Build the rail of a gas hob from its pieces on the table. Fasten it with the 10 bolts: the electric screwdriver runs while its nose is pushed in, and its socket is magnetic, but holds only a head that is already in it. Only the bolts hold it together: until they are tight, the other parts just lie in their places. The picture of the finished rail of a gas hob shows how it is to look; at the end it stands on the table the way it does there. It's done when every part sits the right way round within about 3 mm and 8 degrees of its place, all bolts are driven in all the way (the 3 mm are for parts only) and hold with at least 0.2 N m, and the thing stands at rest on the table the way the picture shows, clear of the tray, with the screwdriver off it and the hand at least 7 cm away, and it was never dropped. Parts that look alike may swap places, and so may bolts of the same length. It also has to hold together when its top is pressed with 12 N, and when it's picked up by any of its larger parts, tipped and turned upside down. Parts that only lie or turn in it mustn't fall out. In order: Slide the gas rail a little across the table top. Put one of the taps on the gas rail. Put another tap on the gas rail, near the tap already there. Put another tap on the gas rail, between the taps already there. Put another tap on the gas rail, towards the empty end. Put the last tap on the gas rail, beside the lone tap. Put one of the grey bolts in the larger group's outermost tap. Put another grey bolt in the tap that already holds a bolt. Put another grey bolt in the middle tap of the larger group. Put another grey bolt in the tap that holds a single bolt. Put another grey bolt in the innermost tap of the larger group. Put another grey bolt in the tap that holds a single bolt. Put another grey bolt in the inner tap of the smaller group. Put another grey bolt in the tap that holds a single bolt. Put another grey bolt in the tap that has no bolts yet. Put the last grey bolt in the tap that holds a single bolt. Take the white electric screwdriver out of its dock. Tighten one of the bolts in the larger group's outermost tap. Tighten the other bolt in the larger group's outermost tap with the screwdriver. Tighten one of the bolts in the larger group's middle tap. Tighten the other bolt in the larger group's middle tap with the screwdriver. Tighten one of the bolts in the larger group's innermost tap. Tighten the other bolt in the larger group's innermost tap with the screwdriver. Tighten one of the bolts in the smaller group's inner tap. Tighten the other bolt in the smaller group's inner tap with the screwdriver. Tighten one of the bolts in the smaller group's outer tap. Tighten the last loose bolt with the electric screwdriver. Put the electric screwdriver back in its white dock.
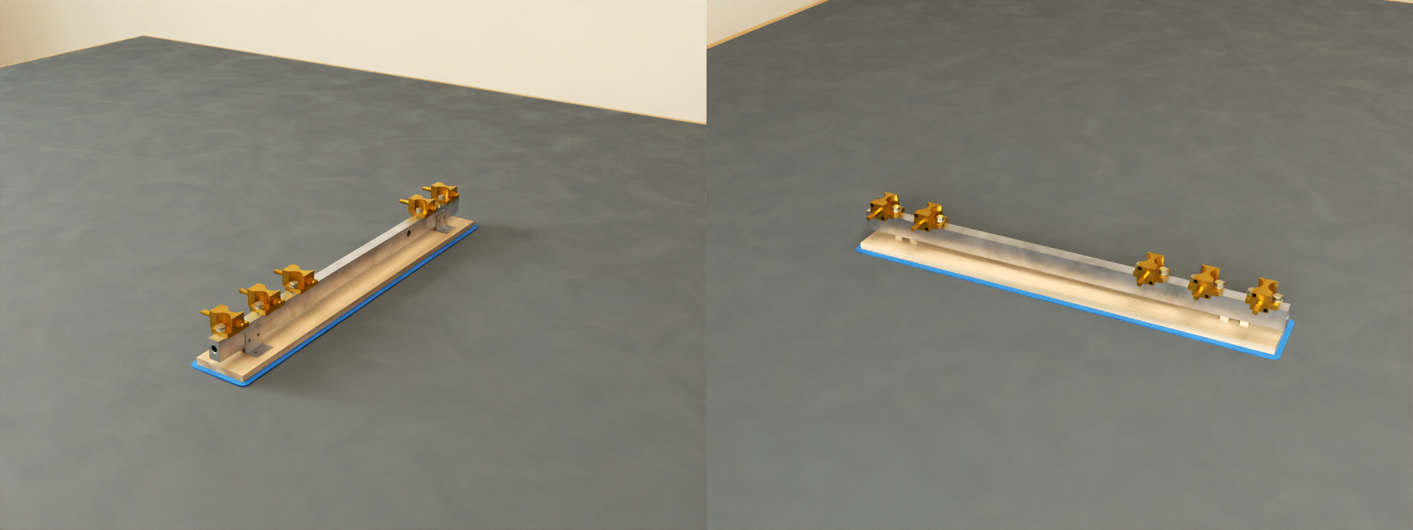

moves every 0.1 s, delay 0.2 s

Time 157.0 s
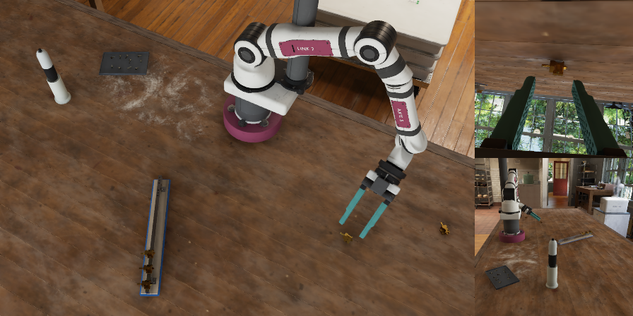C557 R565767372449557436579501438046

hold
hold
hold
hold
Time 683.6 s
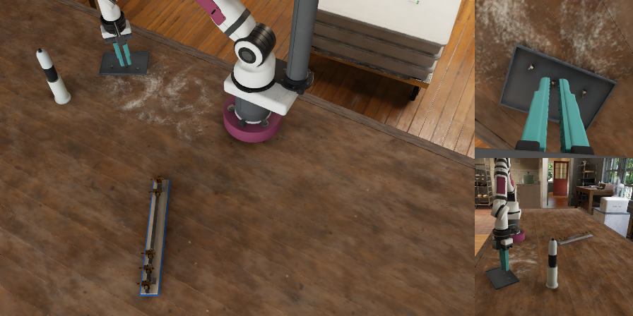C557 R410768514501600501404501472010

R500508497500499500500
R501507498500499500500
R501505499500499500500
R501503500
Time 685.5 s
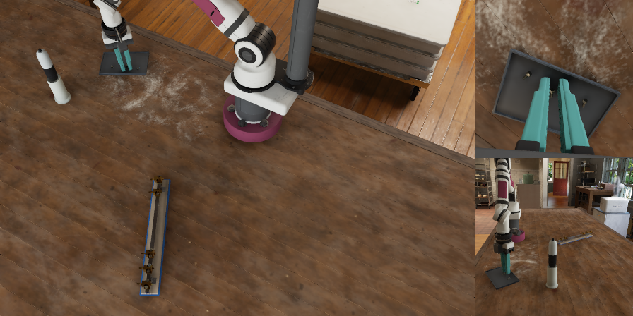C557 R410773513501600501405501470010

hold
hold
hold
hold
hold
hold
R501500500
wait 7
R500500500500500500497
hold
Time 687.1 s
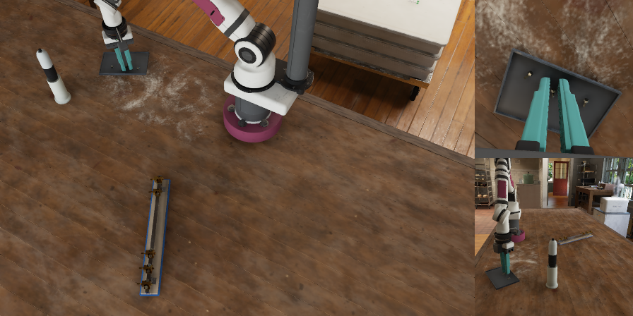C557 R411773513501600501405501470010

hold
R500500500500500500497
hold
hold
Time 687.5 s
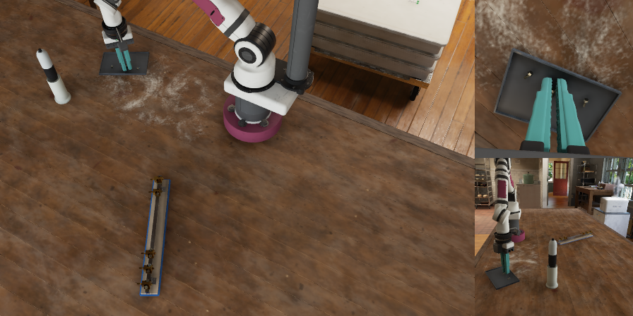C557 R411773513501600501405501470005

R500500500500500500508
hold
hold
hold
hold
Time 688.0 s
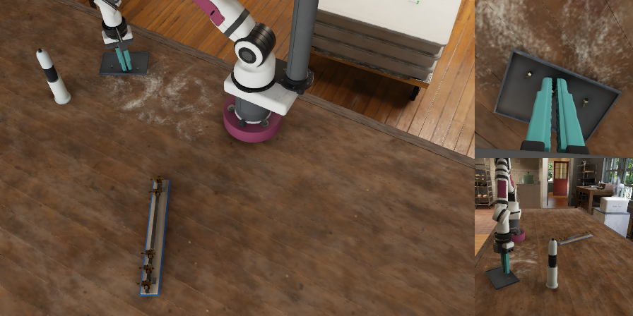C557 R411773513501600501405501470005

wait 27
R500498500
R500495499
R502491496499499499500
R504488491497498497500
R508488480494496494500
R512490469492493492500
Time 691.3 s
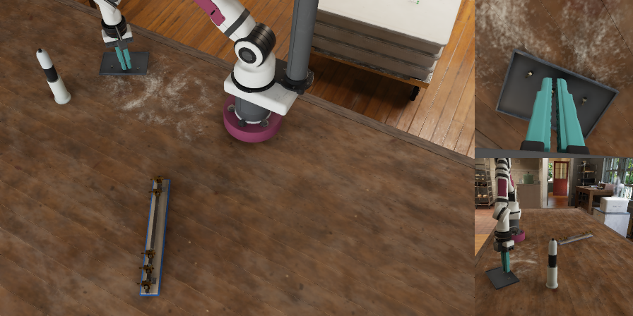C557 R411770512502600500405502469005

R516492459489491490500
R517493454487490488500
R518493452486490487500
R518492453486491487500
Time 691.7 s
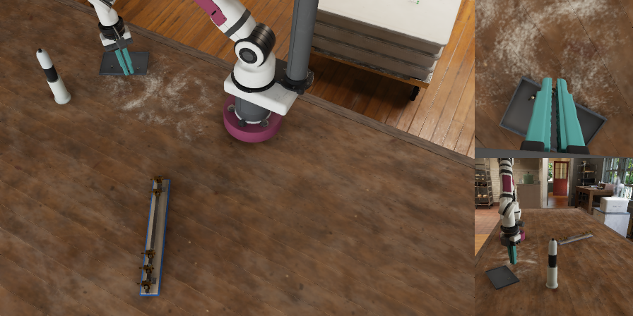C557 R417765498515598488410509458005

R517493454485491488500
R517495454485491488500
R517496453485491487500
R517496453485491487500
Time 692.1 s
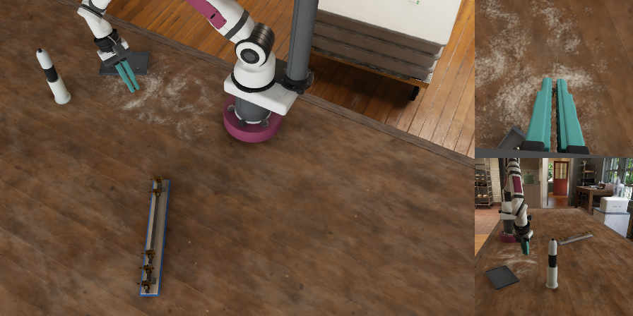C557 R424762478535590473419515443005

R517496452485492488500
R517496452485493488500
R518495453485493488500
R519494453485494489500
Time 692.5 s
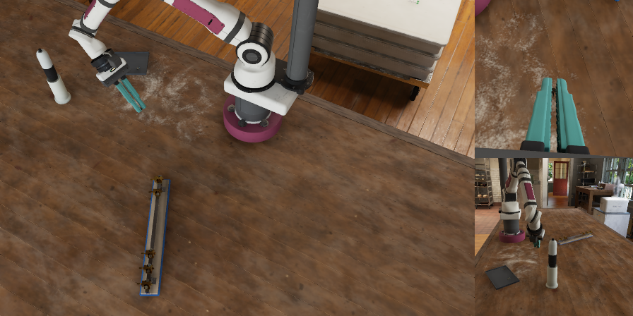C557 R433760455557572461432515429005

R519494454485495489500
R518495453485496488500
R518495453485496488500
R519494452485496488500
